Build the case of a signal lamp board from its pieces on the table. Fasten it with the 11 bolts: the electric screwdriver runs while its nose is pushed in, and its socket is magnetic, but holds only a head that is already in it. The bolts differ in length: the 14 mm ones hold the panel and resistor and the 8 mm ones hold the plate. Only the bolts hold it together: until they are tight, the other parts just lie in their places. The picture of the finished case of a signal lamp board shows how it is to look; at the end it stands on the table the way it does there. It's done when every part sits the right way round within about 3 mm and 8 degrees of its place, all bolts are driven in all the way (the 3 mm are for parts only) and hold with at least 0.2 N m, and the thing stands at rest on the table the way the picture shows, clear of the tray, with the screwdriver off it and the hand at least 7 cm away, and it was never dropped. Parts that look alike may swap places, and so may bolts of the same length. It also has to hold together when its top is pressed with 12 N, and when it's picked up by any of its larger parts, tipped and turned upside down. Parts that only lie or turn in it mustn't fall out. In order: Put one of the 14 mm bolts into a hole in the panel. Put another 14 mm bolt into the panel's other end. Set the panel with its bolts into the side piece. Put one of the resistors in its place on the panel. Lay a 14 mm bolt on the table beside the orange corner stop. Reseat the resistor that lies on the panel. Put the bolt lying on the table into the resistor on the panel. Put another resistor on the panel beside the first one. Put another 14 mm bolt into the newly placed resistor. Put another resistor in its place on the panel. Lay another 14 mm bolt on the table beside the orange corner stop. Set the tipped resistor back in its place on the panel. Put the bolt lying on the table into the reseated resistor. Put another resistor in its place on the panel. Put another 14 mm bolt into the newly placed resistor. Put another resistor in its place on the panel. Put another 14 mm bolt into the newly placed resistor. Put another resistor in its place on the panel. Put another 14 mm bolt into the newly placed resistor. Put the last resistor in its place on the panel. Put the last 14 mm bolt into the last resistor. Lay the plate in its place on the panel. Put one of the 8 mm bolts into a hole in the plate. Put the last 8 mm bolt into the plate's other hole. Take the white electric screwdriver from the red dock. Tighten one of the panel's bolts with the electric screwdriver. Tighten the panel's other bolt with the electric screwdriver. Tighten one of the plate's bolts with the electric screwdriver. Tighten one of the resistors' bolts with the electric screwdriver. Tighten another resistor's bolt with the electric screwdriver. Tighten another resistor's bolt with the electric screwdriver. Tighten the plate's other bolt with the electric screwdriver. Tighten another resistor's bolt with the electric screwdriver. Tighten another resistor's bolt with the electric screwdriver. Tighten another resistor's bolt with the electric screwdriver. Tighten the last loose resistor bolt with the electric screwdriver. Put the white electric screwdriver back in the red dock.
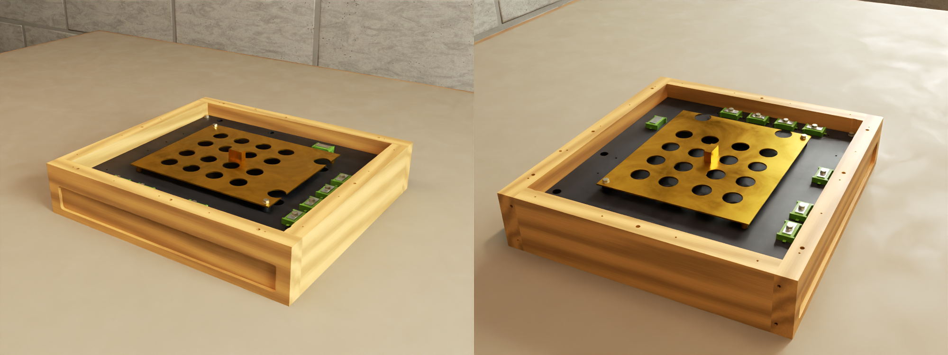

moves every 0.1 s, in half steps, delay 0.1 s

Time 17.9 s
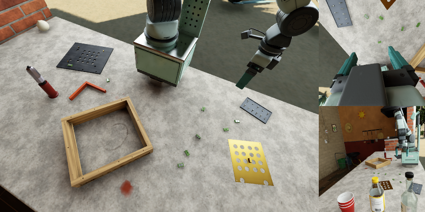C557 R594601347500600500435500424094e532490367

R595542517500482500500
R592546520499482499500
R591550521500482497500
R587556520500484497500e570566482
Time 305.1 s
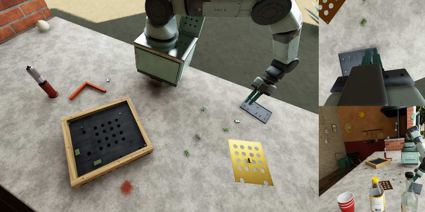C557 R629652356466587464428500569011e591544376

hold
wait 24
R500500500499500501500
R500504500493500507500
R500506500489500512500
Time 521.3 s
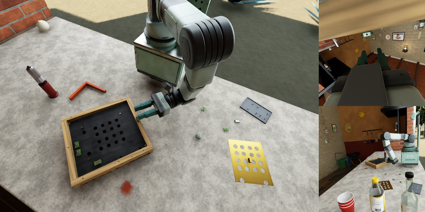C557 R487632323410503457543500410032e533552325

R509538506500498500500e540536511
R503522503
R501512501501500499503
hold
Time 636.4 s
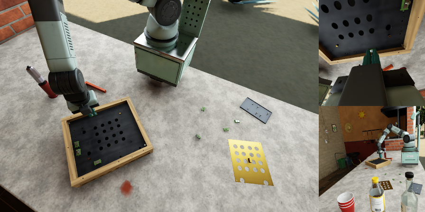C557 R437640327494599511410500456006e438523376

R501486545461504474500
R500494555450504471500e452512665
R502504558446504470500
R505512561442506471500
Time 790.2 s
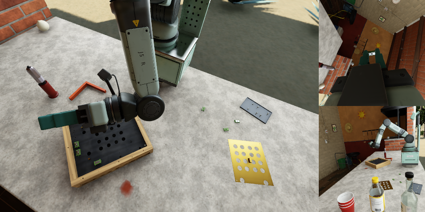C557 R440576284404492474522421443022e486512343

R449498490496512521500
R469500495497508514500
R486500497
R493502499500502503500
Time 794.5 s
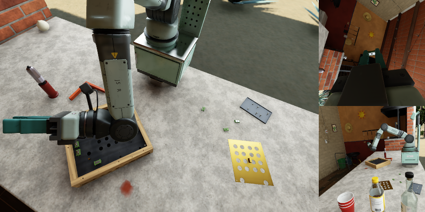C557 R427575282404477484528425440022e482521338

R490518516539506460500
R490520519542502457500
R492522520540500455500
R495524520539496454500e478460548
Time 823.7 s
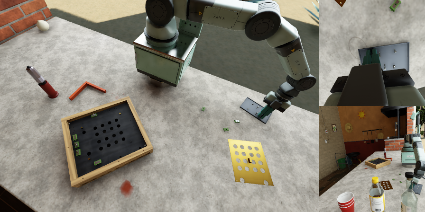C557 R646659340477594475426500567006e595560379

R503482500500492500500
R507486498501474499500
R511492497501458499500
R514498494500452500500
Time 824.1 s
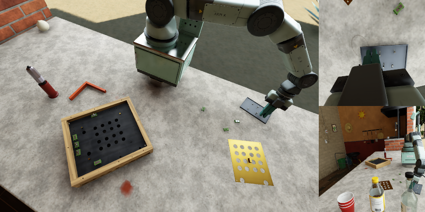C557 R647657340481594473418500557006e595556379

R515500495500456500500
R511504497500466500500
R507502498499478499500
hold
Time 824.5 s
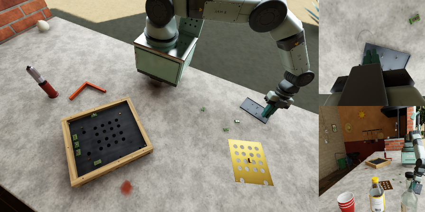C557 R649657339490594468405500530006e594552379

R500502500500496500500
R500502500
hold
hold
hold
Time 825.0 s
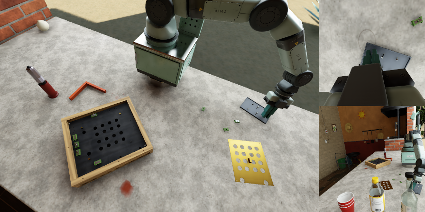C557 R650657339491594467404500527006e594551379

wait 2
R500504500
R500508500
R500508500
R500506500
R500504500
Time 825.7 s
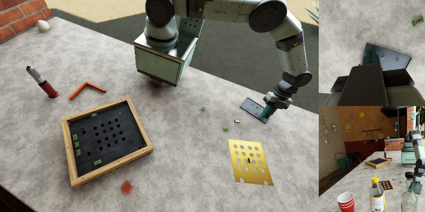C557 R650658339491594467404500527006e594553379

R500504500
R500504500
R500504500
R500504500
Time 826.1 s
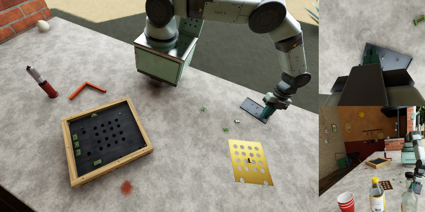C557 R650659339491594467404500527006e594553379

R500506500
R500500500
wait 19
R500500500500500500514
R500500500500500500505
hold
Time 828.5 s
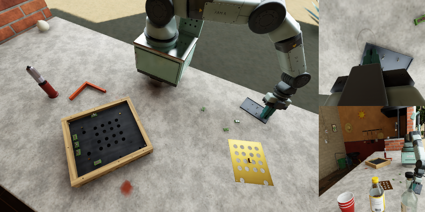C557 R650659339491594467404500527006e594554379

hold
R500498500
R501490499
R501480499499500501500
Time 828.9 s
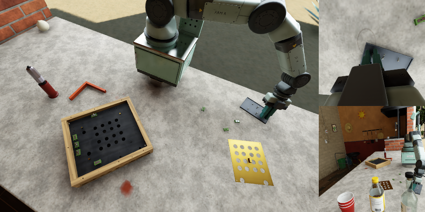C557 R650659339491594467404500527011e594553379

R500468500492500503500
R500462500483500506500
R501474501480502506500
R501490501482502505500
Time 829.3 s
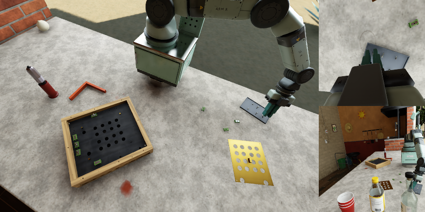C557 R650653339489592461404500527011e595550383

R499500501486500503500
R500500500492500503500
hold
hold
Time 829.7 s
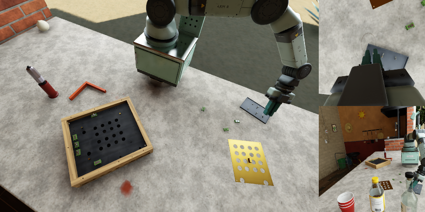C557 R650652339486587452404500528011e597551388

hold
hold
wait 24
Re496498487
Re493498476
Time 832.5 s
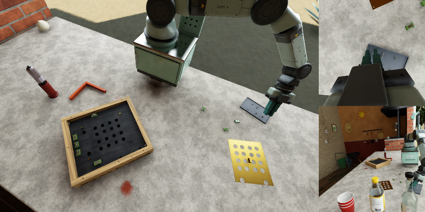C557 R650652339486587452404500528011e597551388

Re491498472
Re491500472
R500502500496500501500
R500504500490500502500e503512506
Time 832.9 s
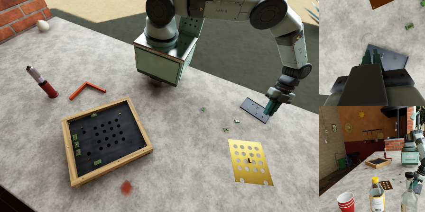C557 R650652339486586452404500528011e595551383

R500506503486500503500
R500506503483500506500
R501506501482500505500
R500506500482502505500
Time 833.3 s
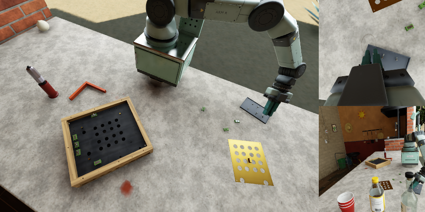C557 R650653339483580443404500528011e597555386

R500506500482500505500
R499506501483500506500
R500506503483500506500e505534515
R500506503483500506500
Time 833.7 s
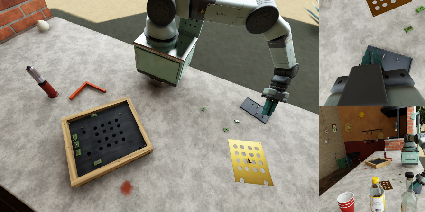C557 R650655339480571433404500529011e599561392

R500506500485500505500e503532508
R500504500489500503500
R500504500493502502500
R501504501496500501500
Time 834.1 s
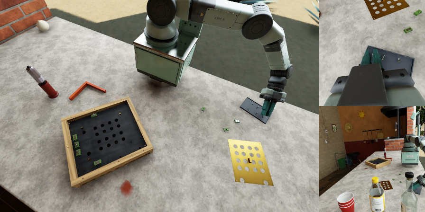C557 R650656340478563426404500529011e600568394

R500506500497500500500
R500506500
R500506500
R500504500
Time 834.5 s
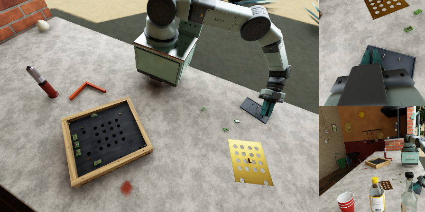C557 R650657340477562425404500529011e600570395

R500504500
R500504500
R500504500
R500504500
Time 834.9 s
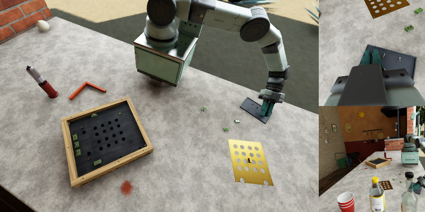C557 R650658340477562425404500529011e600571395

R500506500
R499508499
R499500501
R499500501
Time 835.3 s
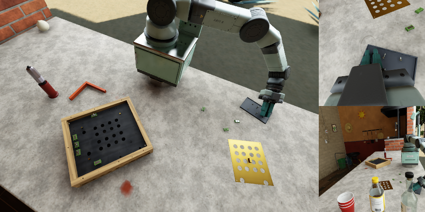C557 R650658340477562425404500529011e600572395

hold
hold
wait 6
R499500499499500501489
hold
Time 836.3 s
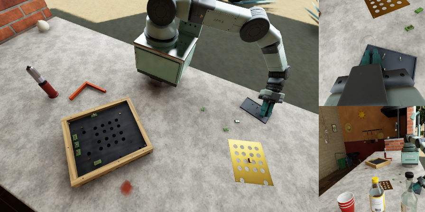C557 R650658340477562425404500529011e600571395

R500502500500500500500
hold
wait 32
R500498500
R497486500
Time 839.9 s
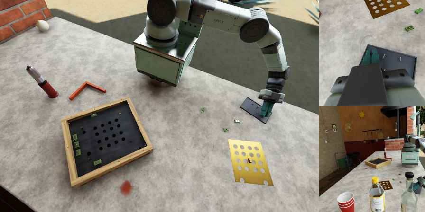C557 R650658340477562425404500529006e600572395

R494470497501500501500
R479454490506498508500
R457446484510496515500
R432450476517494522500
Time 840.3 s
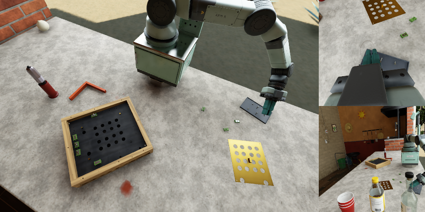C557 R646651338476563426404495528006e600564394

R410460469523492528500
R399468464525490529500
R398476468527488529500
R398480471526488528500
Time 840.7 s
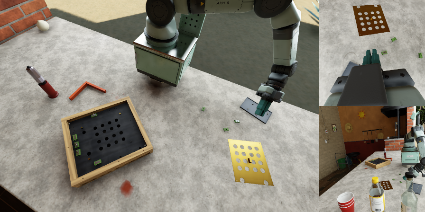C557 R627642332468569435405473518006e594543385

R395482468527488526500
R396488469530486524500
R396490469529486522500e444452440
R396490469529484519500
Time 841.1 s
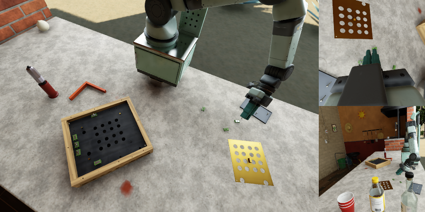C557 R604639325461575446412453500006e584530374

R399490472530484518500
R396492475529484516500
R399494478529484514500
R398494476527482512500
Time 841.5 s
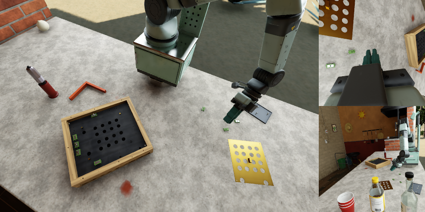C557 R581637319457580458420445477006e571521362

R395494476527482509500
R391494478528482508500
R395494482528480508500
R396496483527480507500
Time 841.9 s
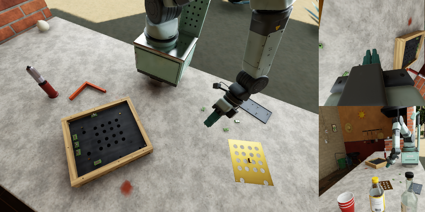C557 R558636314457585469429447455006e556513354

R395498482526480505500
R395498482524478504500
R396498483524478501500
R395498485523478500500
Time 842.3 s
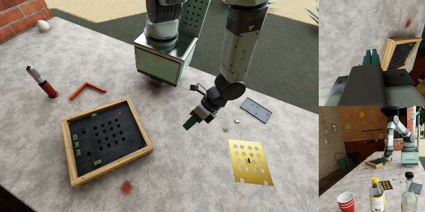C557 R535635310458588479440455434006e540509348

R394498486523478500500
R391500486523476497500
R395500488521476495500
R395500488520476497500
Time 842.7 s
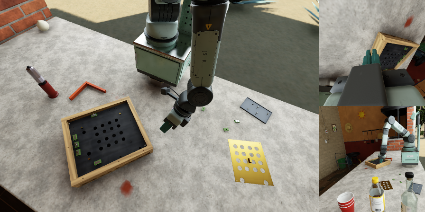C557 R511635308463592487452469418006e521507344

R395500488518474495500
R395500491517474494500
R395500491515474493500
R395502493513474493500
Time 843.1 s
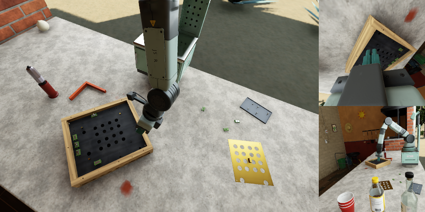C557 R488635305468595493468483407006e500506344

R394502495513472493500
R397506495511472491500
R391508495511472491500
R394508498510470490500
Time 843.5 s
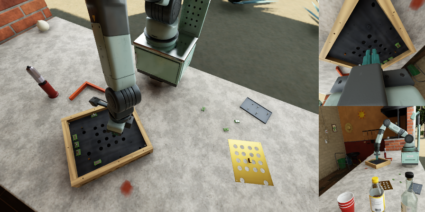C557 R464636304476597496487493401006e478509348

R398508496507470490500
R394510498506470491500
R400514498504472493500
R409518499503474494500e426548537
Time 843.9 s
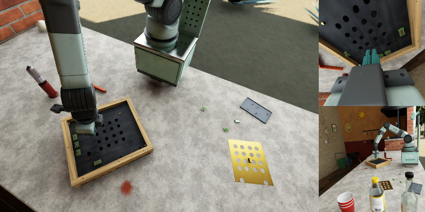C557 R441638303483599497509499400006e457517356

R421518501503478494500
R445516502501484496500
R472514500499490499500
R486510500
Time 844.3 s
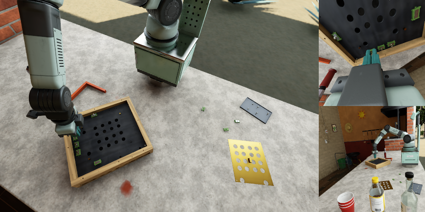C557 R427642303487599497523500403006e444527363

R492504500500498500500
hold
R500500500
hold
hold
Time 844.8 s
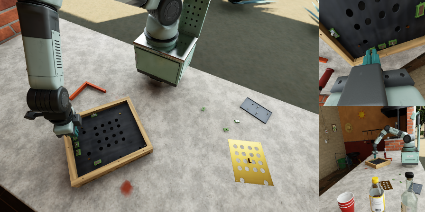C557 R425643303487599496525499403006e442528363

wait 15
R500504500
R499510499
R499510499
R499508499
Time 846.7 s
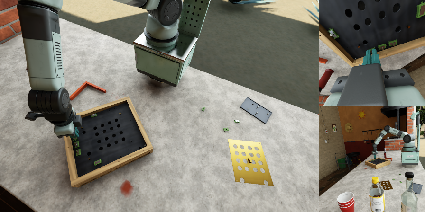C557 R425644303487599496525499403006e442529363

R499508499
R500508500
R500506500
R500506500
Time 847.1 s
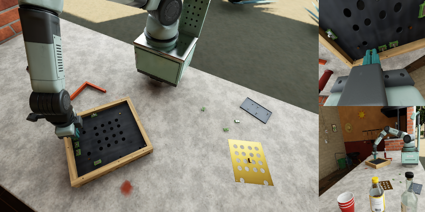C557 R425646303487599496525499403006e442530362

R500506500
hold
R500502500
R499502499
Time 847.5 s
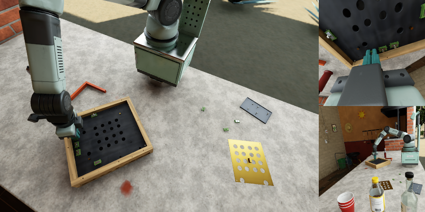C557 R425647303487599496525499403006e442531362

R499502499
R499502499
R497502500
R497502500500500503500
